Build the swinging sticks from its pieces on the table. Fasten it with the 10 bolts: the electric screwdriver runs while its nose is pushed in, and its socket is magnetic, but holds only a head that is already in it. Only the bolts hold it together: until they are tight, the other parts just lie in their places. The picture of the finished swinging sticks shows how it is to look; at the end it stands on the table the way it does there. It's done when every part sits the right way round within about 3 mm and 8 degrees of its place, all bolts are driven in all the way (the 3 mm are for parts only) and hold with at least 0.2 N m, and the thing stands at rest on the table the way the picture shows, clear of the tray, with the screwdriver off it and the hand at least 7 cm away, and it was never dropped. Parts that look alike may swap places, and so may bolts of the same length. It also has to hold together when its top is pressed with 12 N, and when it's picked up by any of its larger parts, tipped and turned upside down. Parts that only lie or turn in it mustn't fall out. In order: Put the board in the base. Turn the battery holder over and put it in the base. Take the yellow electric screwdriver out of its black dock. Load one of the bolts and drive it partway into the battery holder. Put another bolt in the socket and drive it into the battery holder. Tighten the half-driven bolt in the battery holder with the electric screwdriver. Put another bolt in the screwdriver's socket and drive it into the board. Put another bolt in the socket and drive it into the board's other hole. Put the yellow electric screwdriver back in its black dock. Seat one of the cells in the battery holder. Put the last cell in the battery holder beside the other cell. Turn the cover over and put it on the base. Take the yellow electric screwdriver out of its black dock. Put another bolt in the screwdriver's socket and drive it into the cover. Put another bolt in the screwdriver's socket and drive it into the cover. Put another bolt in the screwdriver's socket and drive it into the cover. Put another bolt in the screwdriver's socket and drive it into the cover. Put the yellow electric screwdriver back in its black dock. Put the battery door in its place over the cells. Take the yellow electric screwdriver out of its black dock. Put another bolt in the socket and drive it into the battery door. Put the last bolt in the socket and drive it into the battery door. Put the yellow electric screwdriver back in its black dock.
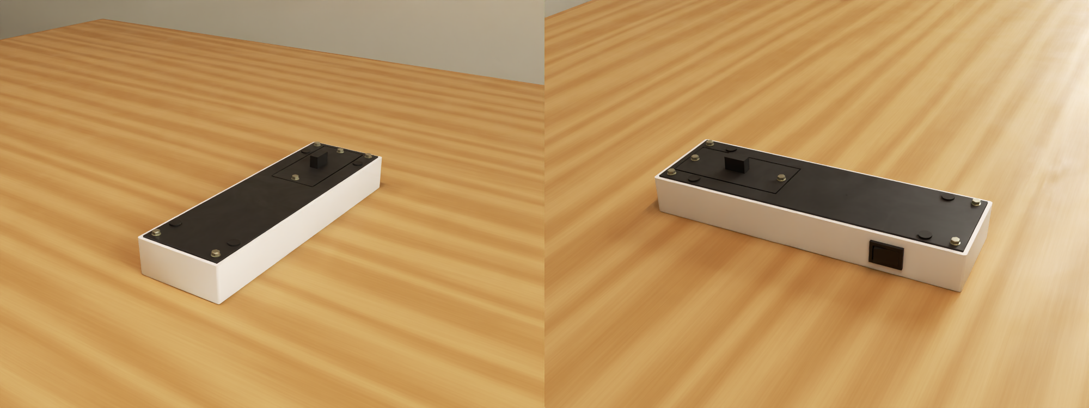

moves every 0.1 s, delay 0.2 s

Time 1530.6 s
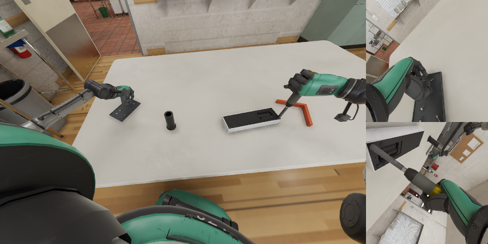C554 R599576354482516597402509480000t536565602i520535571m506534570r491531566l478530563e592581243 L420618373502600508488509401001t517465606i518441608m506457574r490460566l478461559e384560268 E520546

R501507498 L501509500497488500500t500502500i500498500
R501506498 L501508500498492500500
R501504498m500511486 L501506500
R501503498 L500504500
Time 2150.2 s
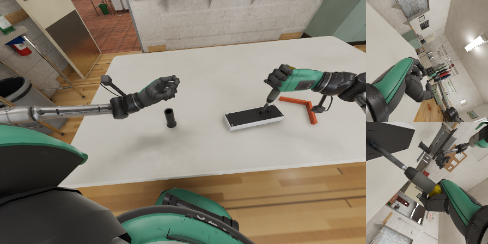C555 R573573350465509593407507464000t535561604i520535571m505535571r491531566l478529563e604569233 L488563324587474459457500409016t517475606i517432608m506456574r490460566l479461560e379538277 E520546

hold
hold
hold
hold
Rm500510484r498513487
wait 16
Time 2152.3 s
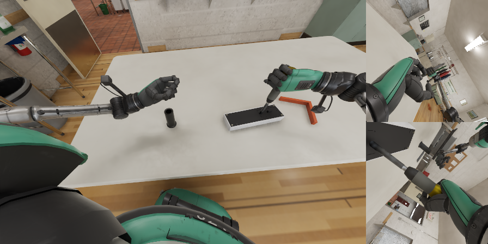C555 R573573350465509593407507465000t535561604i520535571m505535571r491531566l478530563e604569233 L488563324587474459457500409016t517475606i517432608m506456574r490460566l479461560e379538277 E520546

hold
hold
hold
hold
hold
hold
Rr499513487
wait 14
Rr498512487
R500508500 L504499502502500501500
R500507500l499509483 L509498503505499502500
R501506500 L516496505510498503500
R501504499 L522494506515497505500
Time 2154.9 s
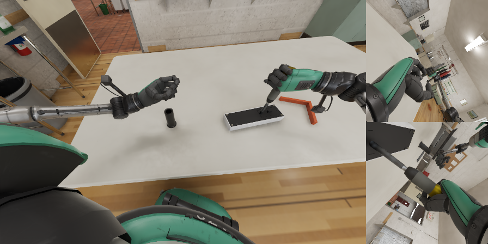C555 R573573350465509593407507465000t535561604i520535571m505535571r491530566l478530563e604569233 L488563324588475459458501409016t517475606i517432608m506456574r490460566l479461560e379538277 E520546

R501502498 L526492508518496506500
R501501498 L527491508518496506500
R500501498501500499500 L525489509518495505500
R498500497501500498500l500510484 L523488510518494505500t500499500i500501500
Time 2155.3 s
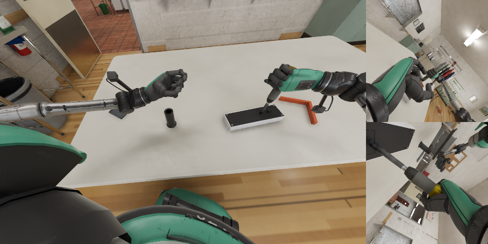C555 R573572350465509593407507464000t535561604i520535571m505535571r491530566l478529563e605568232 L496561326590488458460515410016t517475606i517432608m506456574r490460566l479461560e381541280 E520546

R494501497502500495500 L521488511518494505500
R490502496502500493500 L521488511517493505500t501496499i501504499m500500498r500500498l500500498
R487504496502500490500 L519487513517492505500t501493497i501507497m500500497r500500497l500500497
R485504496502500489500 L517485514517491505500t501493498i501507497m500500497r500500497l501500497
